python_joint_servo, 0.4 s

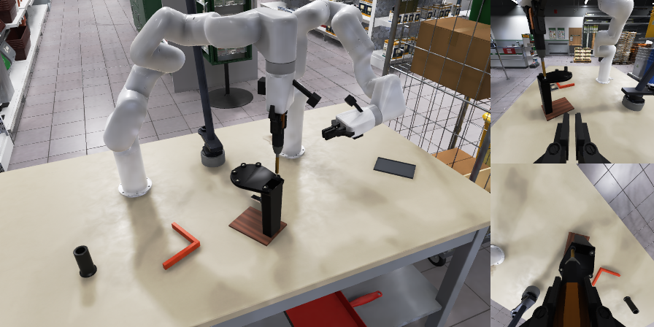R joints -100 -33 121 60 28 101 -14, 461 74 383, -1 0 -100, 71 -71 0, 30. L joints 84 -1 -125 139 50 106 31, 354 319 242, -1 -98 -18, -100 0 0, 8. Camera 1282 -328 856, -78 29 -55, 36 93 -3
right.servo_j([-1.753, -0.568, 2.111, 1.043, 0.492, 1.764, -0.248])
right.gripper.move(0.030)
left.servo_j([1.470, -0.018, -2.179, 2.422, 0.880, 1.845, 0.549])
left.gripper.move(0.008)

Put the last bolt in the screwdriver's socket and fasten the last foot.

right.servo_j([-1.750, -0.572, 2.110, 1.048, 0.493, 1.757, -0.248])
right.gripper.move(0.020)
left.gripper.move(0.009)
